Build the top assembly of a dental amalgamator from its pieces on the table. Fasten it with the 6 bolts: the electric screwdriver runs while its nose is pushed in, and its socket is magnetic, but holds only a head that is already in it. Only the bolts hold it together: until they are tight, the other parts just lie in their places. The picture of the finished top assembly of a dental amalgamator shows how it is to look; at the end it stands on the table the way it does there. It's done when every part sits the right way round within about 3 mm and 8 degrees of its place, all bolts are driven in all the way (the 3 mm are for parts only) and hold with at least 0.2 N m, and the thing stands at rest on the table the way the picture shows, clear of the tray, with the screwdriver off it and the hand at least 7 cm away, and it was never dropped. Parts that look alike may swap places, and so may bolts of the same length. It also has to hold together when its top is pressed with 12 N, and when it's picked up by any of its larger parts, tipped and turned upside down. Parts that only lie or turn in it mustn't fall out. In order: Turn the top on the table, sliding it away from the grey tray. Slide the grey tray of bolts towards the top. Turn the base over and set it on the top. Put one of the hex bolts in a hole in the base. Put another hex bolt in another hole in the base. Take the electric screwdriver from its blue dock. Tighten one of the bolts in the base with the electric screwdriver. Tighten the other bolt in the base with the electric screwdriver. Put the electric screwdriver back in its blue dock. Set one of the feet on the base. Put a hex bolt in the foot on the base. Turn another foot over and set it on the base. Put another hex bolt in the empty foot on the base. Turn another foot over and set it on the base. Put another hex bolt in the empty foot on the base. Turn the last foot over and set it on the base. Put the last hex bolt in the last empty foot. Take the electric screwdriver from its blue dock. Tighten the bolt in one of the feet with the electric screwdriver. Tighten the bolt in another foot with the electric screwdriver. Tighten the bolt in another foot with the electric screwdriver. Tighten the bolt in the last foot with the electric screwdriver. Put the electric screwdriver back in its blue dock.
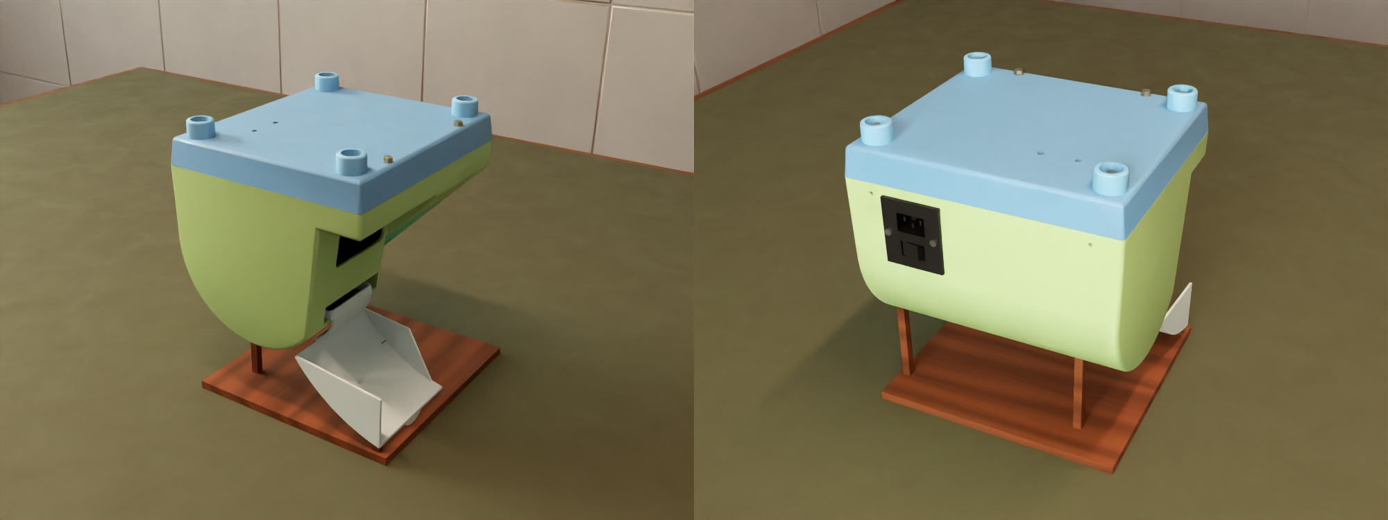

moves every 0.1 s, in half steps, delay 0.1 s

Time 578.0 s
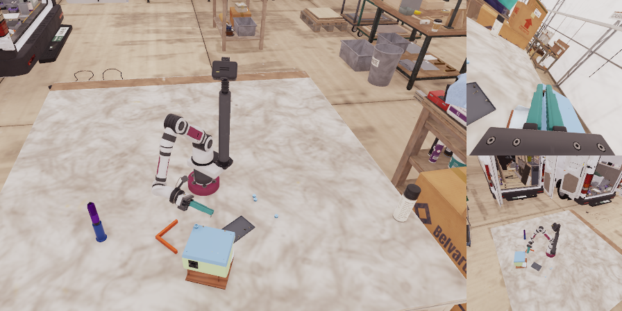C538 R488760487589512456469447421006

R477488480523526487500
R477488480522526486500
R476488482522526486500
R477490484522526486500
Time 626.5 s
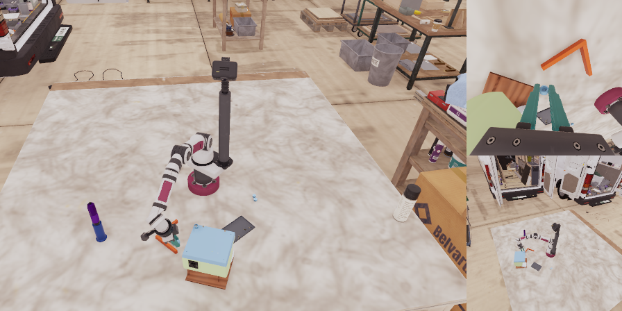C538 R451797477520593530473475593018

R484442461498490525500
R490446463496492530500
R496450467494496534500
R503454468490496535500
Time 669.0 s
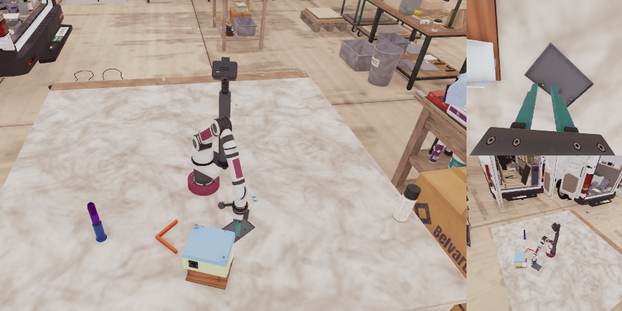C538 R517811505501600500524500597026

R503498501500536500500
R502500499500536500500
R500500500500536500500
R500500500500538500500
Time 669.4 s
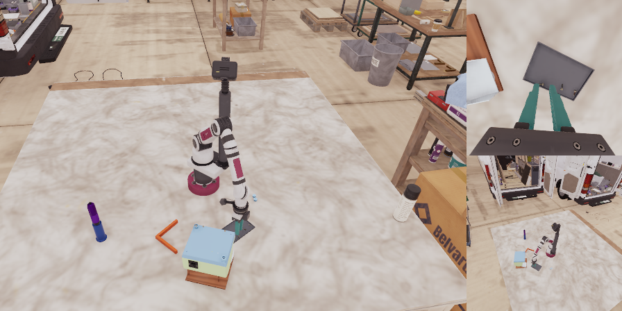C538 R517811506500600500549500587021

R502500499500538500497
R502500499500536500507
R500500500500536500500
R500500500500536500500
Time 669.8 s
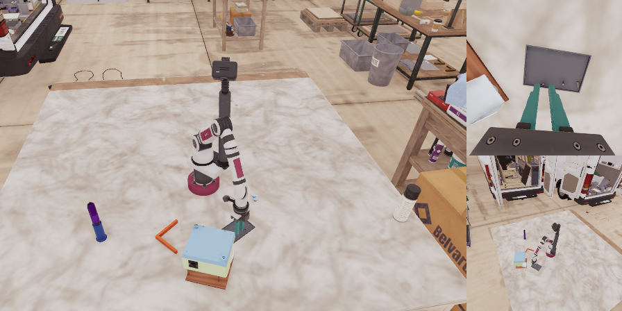C538 R517811506500600500571500570018

R502500499500536500500
R502500499500536500500
R500500500499536498497
R500500500499536498507
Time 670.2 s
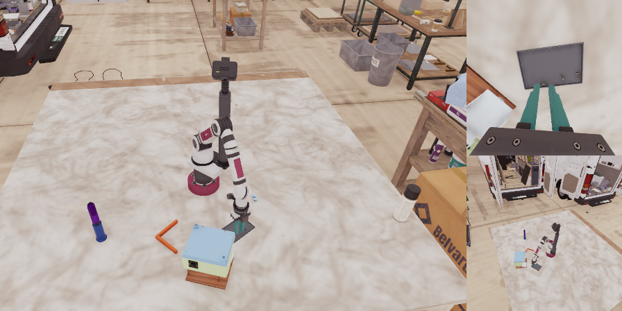C538 R518811505500600499588500548018

R502498499500536500500
R502498499502536499500
R500498500502536499500
R501500502500536500500
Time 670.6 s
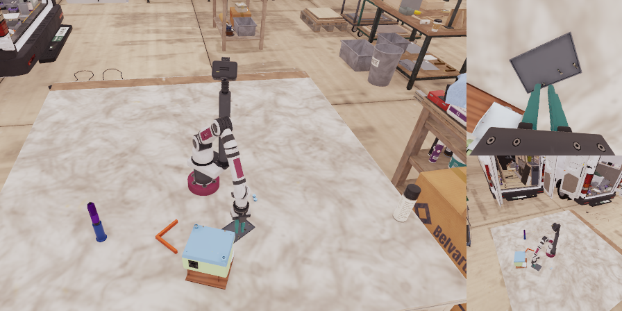C538 R518811505500600500598500522015

R503500501500536500500
R503500501500536500503
R502502499500536500500
R500502500500532500496
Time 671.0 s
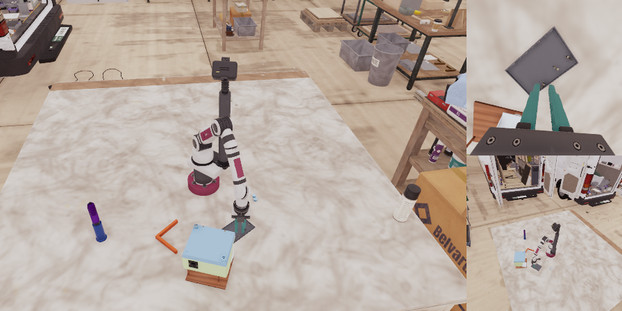C538 R518811506500600500600500495018

R500504500500528500500
R500508500500524500500
R502510499500518500500
R500512500500512500500
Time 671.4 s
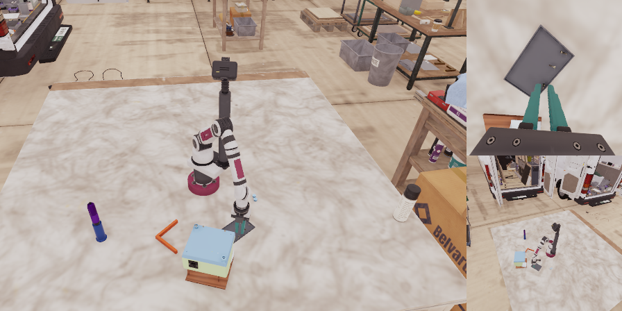C538 R518812506500600500597500475014

R500510500500506500500
R500506500
hold
hold
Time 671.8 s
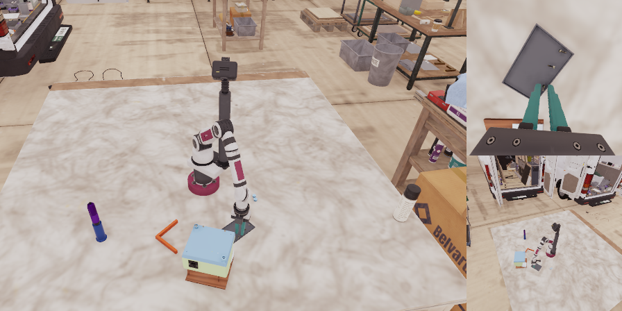C538 R518814506499600500596500471014

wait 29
R500504500500498500503
R500510500500494500500
R500516500500494500495
R500516500500494500500
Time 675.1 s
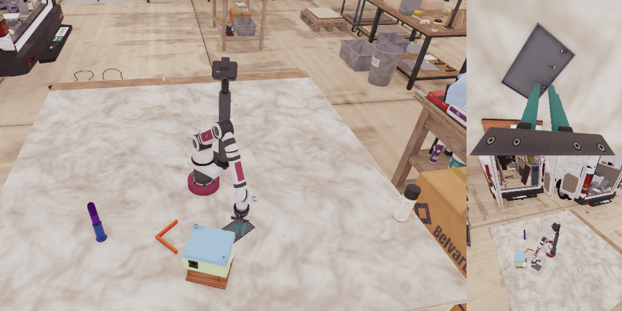C538 R518815506499600500596500474017

R499514498
R499510498500498500500
R500506500500498500500
R500502500500496500500
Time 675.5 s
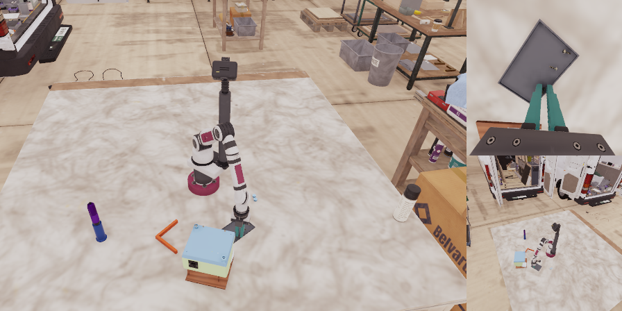C538 R518818505499600500597501476009

R498500501500494500500
R498500501500494500500
R498500501500494500500
R498500501500492500500
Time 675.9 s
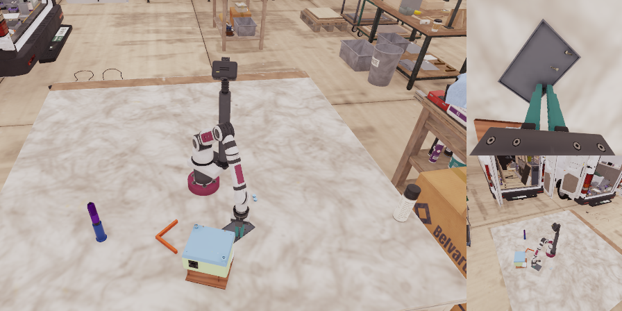C538 R518818506499600500598500480009

R497500499500492500500
R497500499500492500500
R498498501500490500500
R498498501500488500500
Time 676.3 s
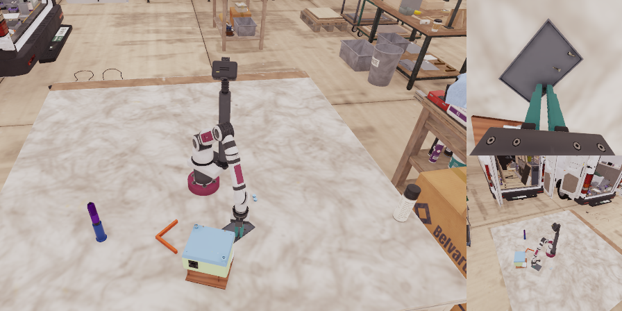C538 R518818505500600500599500486009

R498500501500488500500
R498500501500488500500
R496500500500488500500
R496500500500486500500
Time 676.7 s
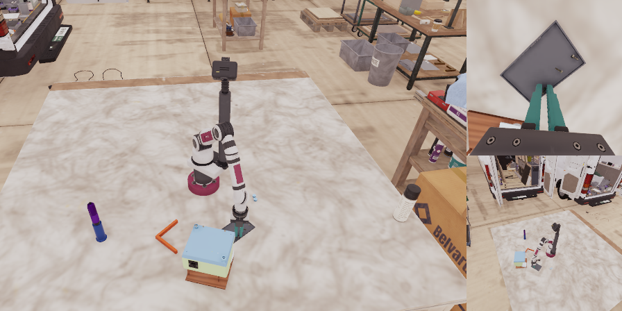C538 R517818506500600500600500495009

R498500501501486502500
R498500501501486502500
R497500499500486500500
R497500499500488500500
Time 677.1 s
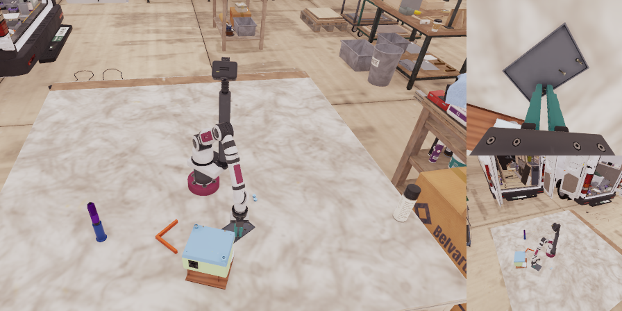C538 R516818506499600500600501506009

R498500501500488500500
R496500502500486500500
R496500500500486500500
R497500499500486500500
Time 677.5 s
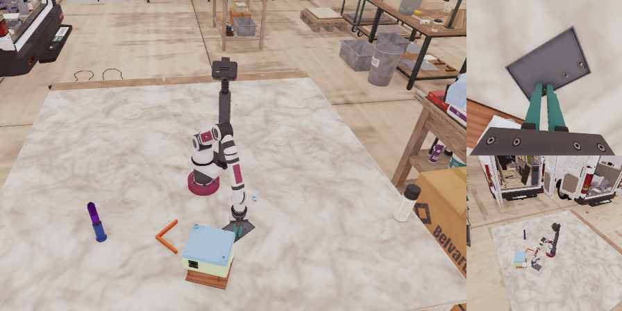C538 R516818506500600500599500516009

R497500499500486500500
R497500499500488500500
R497500499500490500500
R497500499500490500500
